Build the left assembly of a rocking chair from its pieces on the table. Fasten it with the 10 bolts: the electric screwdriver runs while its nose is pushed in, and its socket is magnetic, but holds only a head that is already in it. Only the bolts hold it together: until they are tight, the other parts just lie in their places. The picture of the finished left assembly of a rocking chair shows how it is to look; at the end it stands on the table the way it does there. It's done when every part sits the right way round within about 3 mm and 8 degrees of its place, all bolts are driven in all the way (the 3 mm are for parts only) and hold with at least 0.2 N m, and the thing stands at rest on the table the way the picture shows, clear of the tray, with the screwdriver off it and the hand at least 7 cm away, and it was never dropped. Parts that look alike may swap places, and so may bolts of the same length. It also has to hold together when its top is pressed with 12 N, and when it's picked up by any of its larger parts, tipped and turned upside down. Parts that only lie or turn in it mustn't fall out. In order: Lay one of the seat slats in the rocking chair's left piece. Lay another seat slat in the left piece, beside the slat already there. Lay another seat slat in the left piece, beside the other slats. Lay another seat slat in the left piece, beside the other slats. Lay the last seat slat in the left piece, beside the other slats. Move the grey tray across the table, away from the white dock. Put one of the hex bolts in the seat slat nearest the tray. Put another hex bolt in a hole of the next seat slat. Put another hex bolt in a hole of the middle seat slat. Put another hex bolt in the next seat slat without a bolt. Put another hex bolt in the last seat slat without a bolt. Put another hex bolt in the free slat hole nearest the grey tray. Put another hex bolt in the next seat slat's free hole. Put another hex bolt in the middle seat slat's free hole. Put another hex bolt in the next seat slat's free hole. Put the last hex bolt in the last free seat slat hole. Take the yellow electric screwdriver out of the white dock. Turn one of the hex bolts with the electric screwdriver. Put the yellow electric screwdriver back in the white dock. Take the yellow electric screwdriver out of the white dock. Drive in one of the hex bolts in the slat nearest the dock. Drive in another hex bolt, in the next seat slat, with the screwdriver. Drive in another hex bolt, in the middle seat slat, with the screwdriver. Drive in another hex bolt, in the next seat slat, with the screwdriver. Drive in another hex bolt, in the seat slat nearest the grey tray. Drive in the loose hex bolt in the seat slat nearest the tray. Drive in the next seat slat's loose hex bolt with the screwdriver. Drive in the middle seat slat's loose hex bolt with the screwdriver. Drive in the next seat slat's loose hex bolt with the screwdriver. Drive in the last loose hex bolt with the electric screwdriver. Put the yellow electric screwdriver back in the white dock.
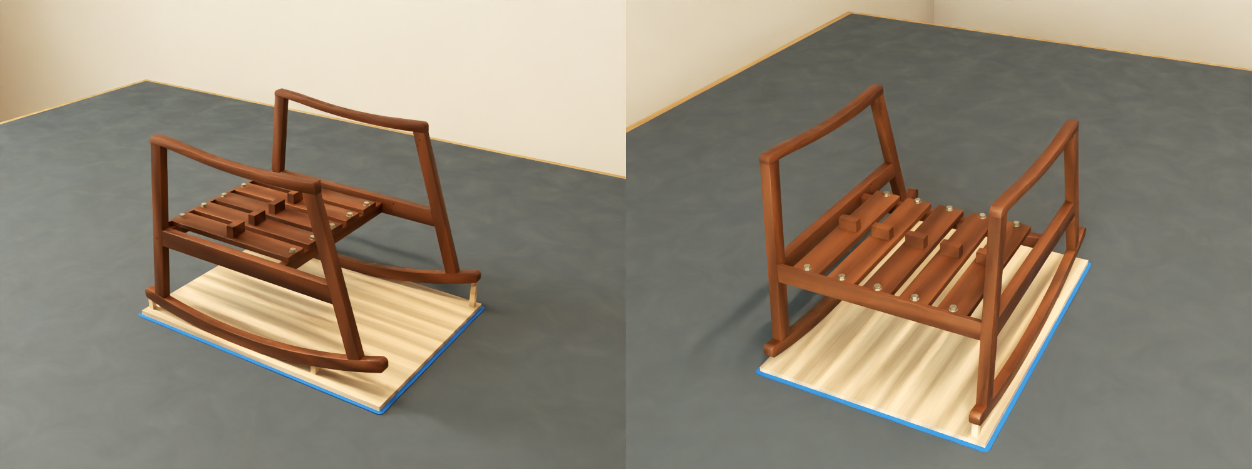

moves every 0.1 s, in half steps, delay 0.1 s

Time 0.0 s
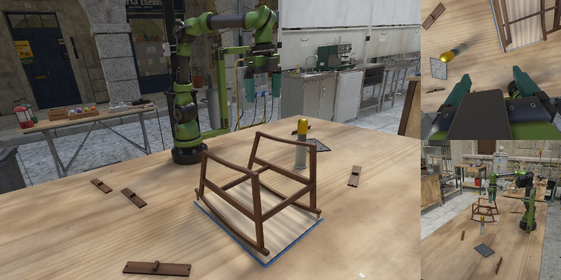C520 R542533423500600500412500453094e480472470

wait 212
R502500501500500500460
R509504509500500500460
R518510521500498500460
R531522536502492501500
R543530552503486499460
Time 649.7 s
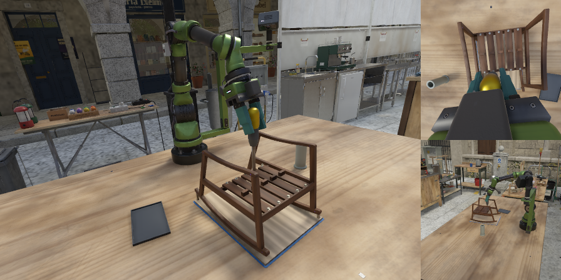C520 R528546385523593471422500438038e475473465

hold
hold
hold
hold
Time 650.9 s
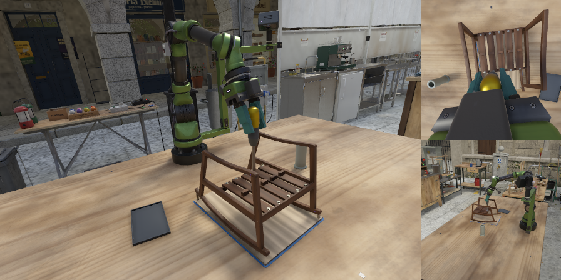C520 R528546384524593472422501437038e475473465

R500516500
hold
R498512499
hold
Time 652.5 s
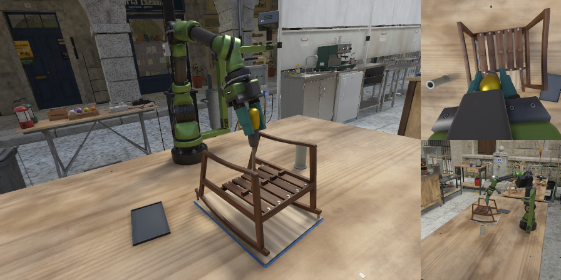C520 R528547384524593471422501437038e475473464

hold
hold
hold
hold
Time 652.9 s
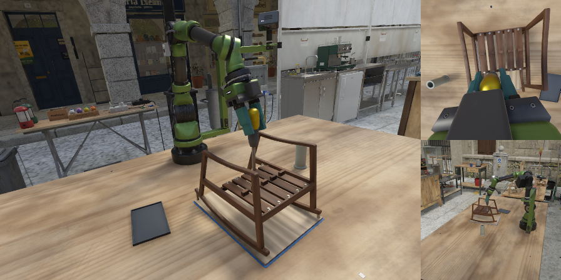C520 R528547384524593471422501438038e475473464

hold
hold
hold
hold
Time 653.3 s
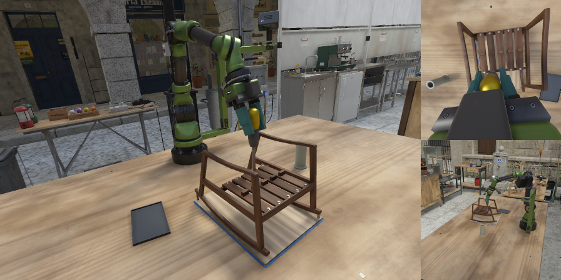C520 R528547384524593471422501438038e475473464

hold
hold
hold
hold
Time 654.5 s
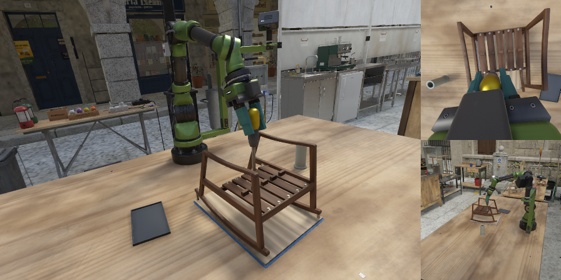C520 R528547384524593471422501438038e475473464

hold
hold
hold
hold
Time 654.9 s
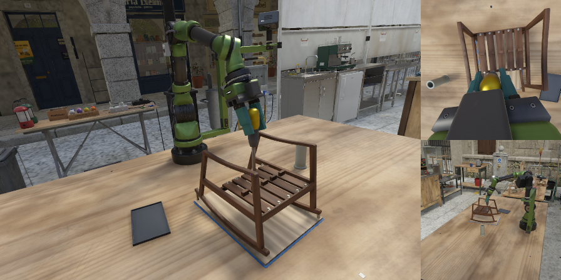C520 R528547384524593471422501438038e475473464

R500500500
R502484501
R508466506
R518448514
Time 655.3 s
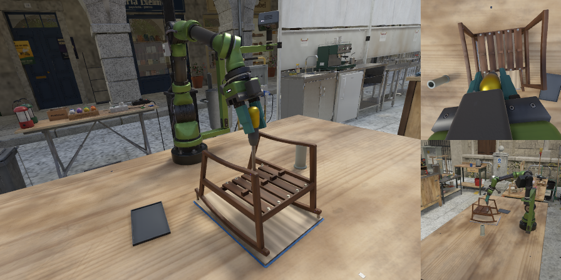C520 R528545385523593471422500438038e475472465

R525454517
R524472515
R520486510
R515494510
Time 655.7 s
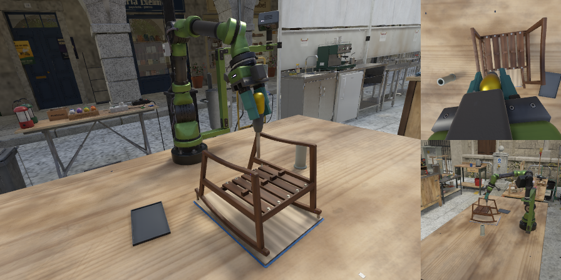C520 R533536388523593471422500438038e475472467

R512500508
R506504505
R504504502
hold
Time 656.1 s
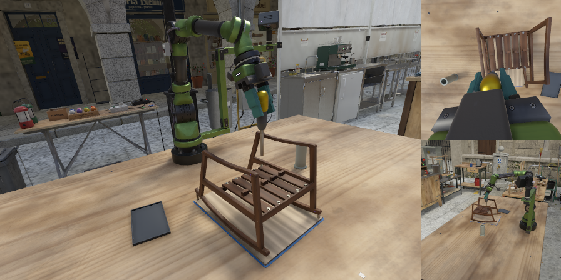C520 R535537389523593471422500437038e475472467

hold
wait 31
R499506502
R497516501
R497520501
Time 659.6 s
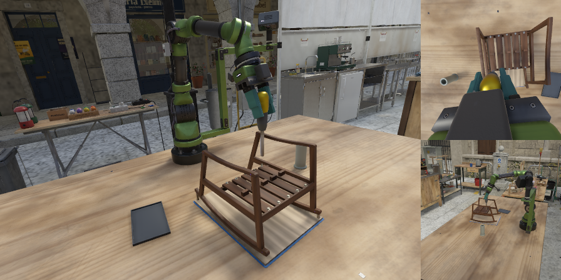C520 R535538389523593471422500437038e475472467

R497520501
R499516502
R500512500
R500508500
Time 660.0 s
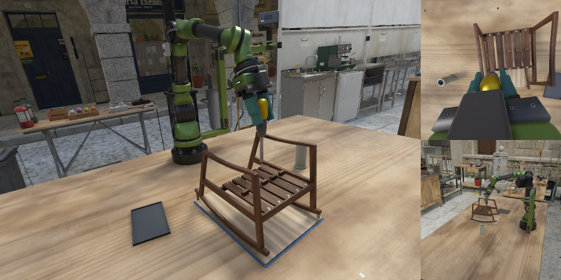C520 R535542389523593471422500438038e475472466

R500506500
R500504500
R500502500
R500500500
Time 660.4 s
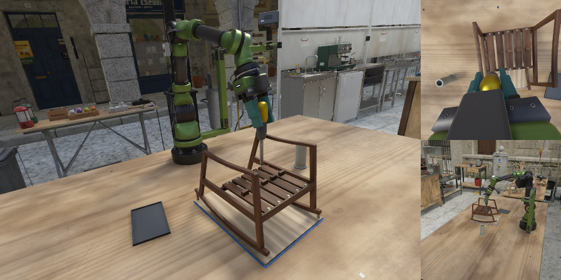C520 R535544389523593471422500437038e475472466

hold
hold
R503498499
hold
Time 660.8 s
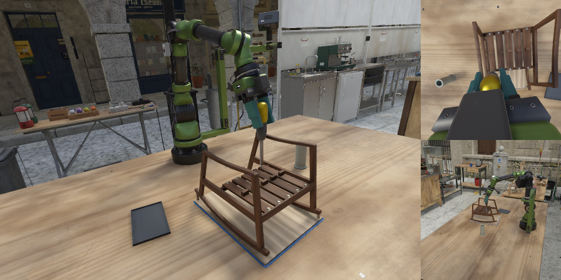C520 R535544389523593471422500437038e475473466

hold
hold
hold
hold
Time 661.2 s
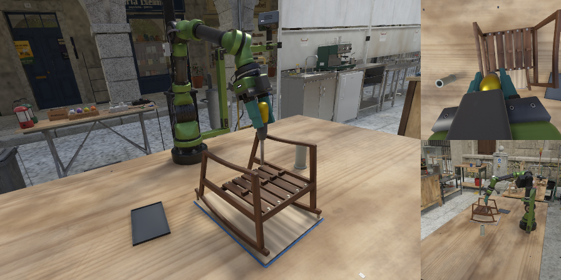C520 R535544389523593471422500437038e476473466

hold
hold
hold
R497500501
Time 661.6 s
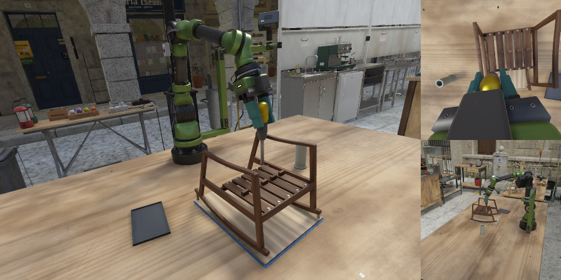C520 R535544389523593471422500437038e476473466

hold
R497502501
R500504500
R500508500
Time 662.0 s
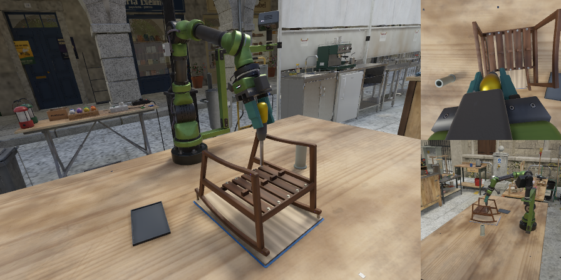C520 R535544389524593471422501437038e475472466

R500512500
R500512500
R499512502
hold
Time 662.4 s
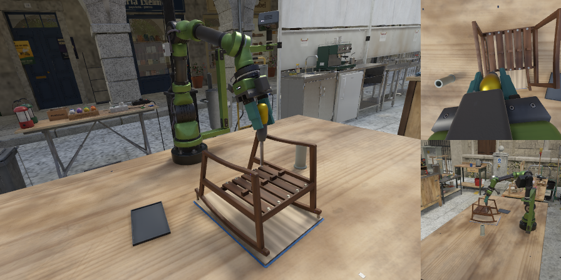C520 R535545389524593471422501437038e475473466

hold
hold
hold
R498510499
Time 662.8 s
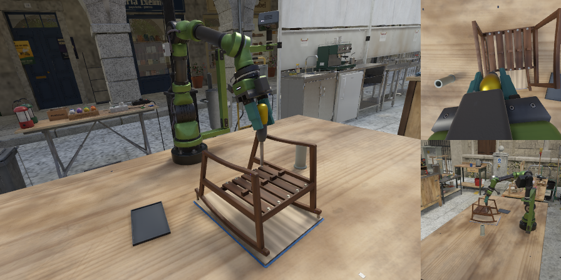C520 R535545389524593471422500437038e475472466

hold
hold
hold
R499510502
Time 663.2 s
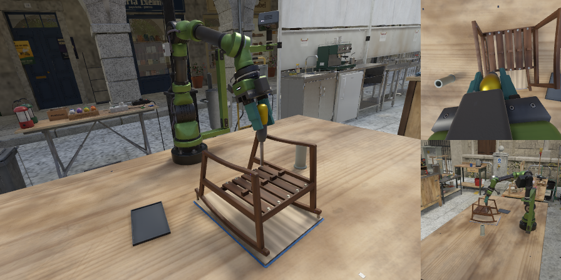C520 R535545389524593471422501437038e475473466

hold
hold
hold
R498510499
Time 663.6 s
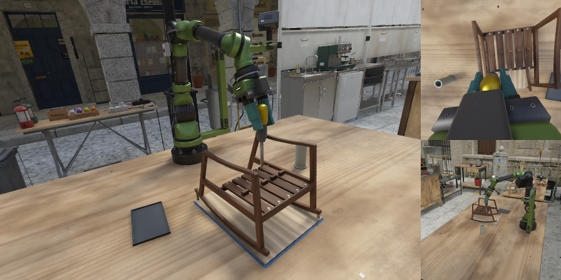C520 R535545389524593471422501437038e475473466

R498512499
hold
hold
hold
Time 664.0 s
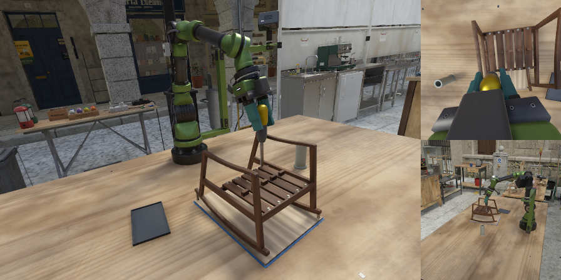C520 R535546389524593471422501437038e476473465

R500510500
hold
hold
R499510502
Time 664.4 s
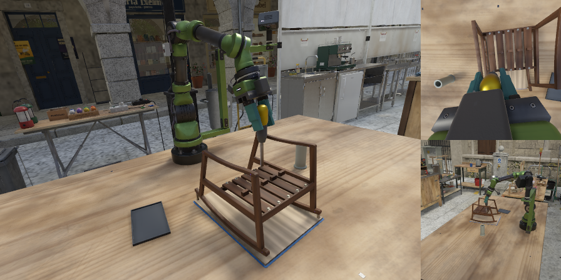C520 R535546389524593471422501437038e476473465

hold
R500510500
hold
hold
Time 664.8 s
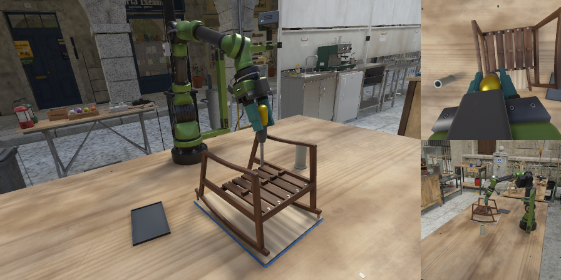C520 R535546389524593471422501437038e476473465

hold
R498510499
hold
hold
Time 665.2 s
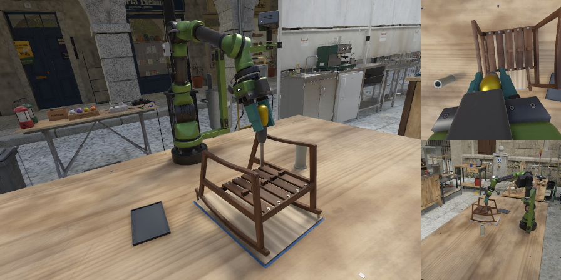C520 R535546389524593471422501437038e476473465

R497510501
hold
R500510500
R500512500
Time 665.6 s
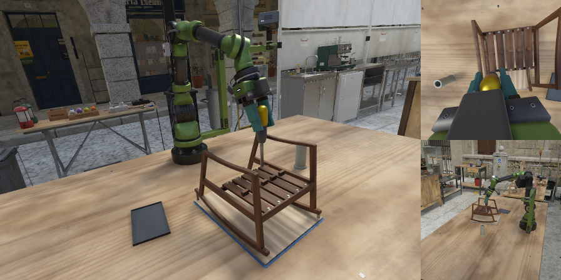C520 R535546389524593471422501437038e476473465

hold
hold
R497510501
R497506501
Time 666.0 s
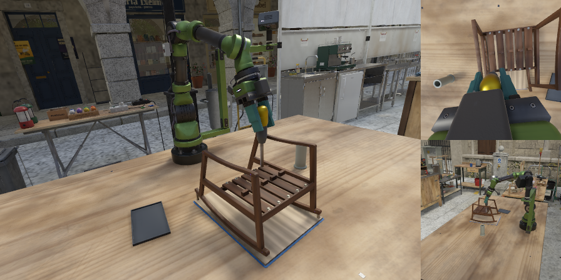C520 R535547389524593471422501437038e476473465

R497502501
R499500502
R500500500
R500506500
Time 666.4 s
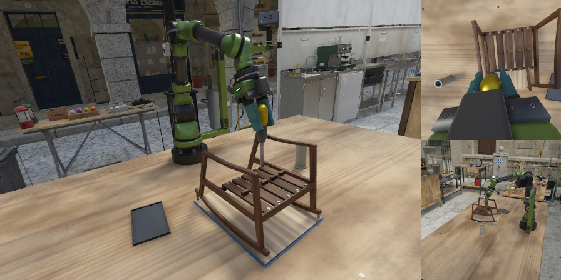C520 R535546389524593471422501437038e475473466

R500510500
R499514502
R499516502
hold
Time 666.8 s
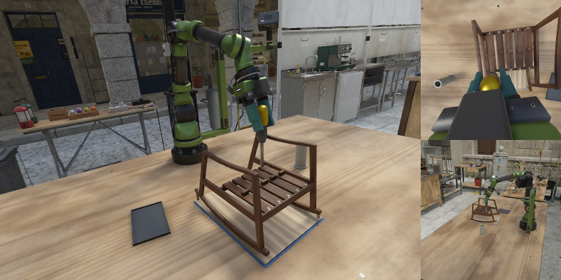C520 R535547389524593471423500437038e476473465

hold
hold
hold
hold
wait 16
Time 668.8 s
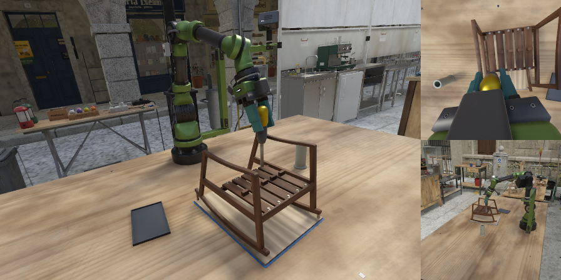C520 R535547389524593471422500437038e476473465

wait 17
R499508502
R499492502
R497470501
R497438501
R497404501
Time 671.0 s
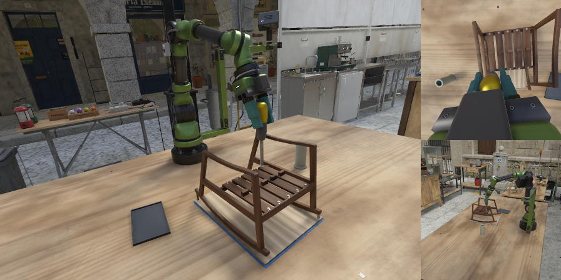C520 R535540390523593471422500437038e475472467

R500396504
R505400512
R524424528500494500500
R545452544500486500500
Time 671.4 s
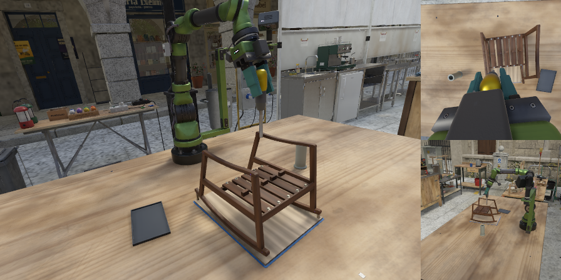C520 R536519393524593472423500436038e475472470

R568484556499478502500
R581508565497470501500
R581528569500468500500
R576538566501468498500
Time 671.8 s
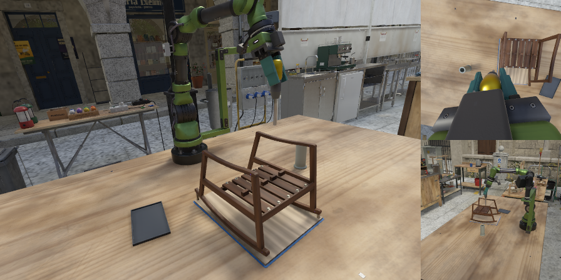C520 R552520406528593476437499422038e477472469

R573544563501468498500
R570548561501470498500
R567552562501474498500e517506475
R564556563501478498500
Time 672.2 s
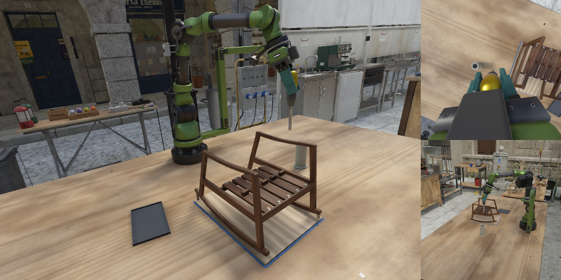C520 R568531420533593484456500410038e480473465

R560558558500488500500
R556558554
R543548543
R528536528501500498500
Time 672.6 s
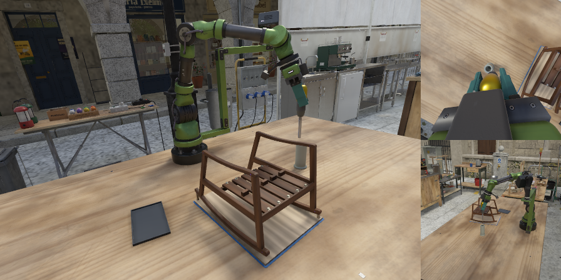C520 R580543431534593486461500408038e487475460

R515532515
R504536505
R500556500
R500574500
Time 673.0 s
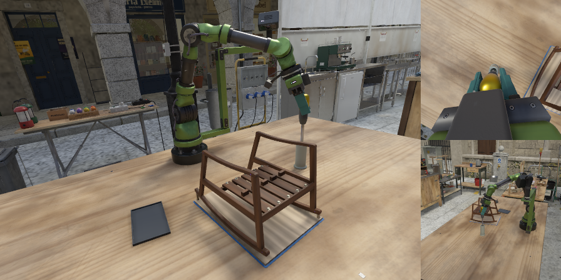C520 R582553433535593486461501408038e490477458

R498572499
R499556497
R501538498
R500526500
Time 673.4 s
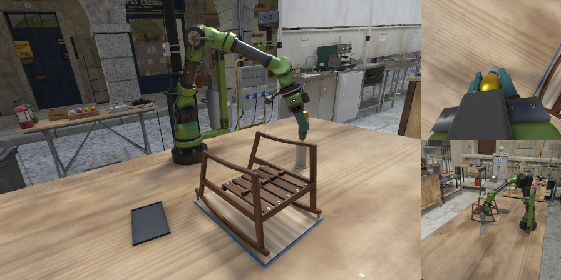C520 R582566433535593486461501408038e494479455

R500516500
R500508500
R499506502
R499506502
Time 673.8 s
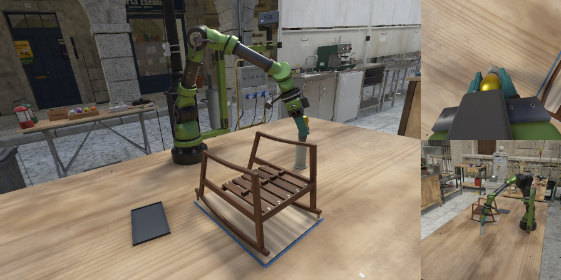C520 R582569433535593486461501408038e494479454

hold
hold
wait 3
R500502500
R500506500
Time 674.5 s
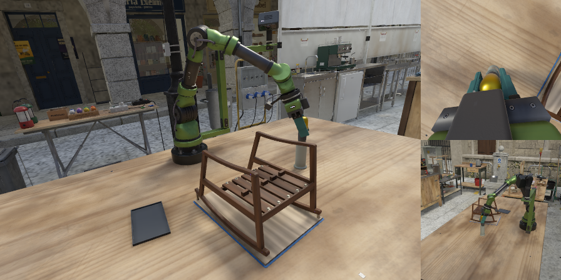C520 R582569433535593486461501408038e495480454

R500508500
R498506499500500500519
R500504500
hold
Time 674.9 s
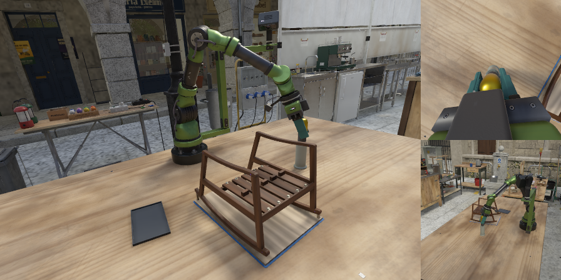C520 R582571433535593486461501408042e495480454

hold
hold
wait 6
R495490502
R489476503
